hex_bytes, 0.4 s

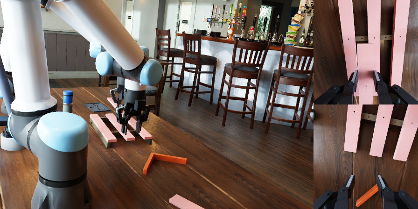R -56 380 1024, -1 100 1, 83 0 56, 50. L -109 372 1257, 0 100 -1, -93 0 -37, 34. Camera 1239, 3 27 96, 100 -10 0

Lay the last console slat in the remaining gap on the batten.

37883481380881C80E696B929DF81C8068007A2B6C
